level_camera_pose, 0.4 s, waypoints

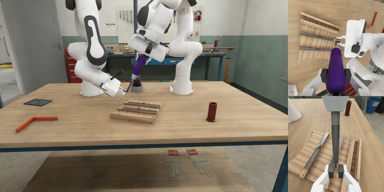R -116 293 895, 86 51 3, 3 0 -100, 9. L -11 118 900, -44 90 -1, -90 -44 -3, 33. Camera 1186, 0 33 94, 100 0 0
R471573474586551503503500400009 L497529475456590499410456497033

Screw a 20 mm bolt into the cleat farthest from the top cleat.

R436577478573568500477524406009 L470536481488599504401488497000
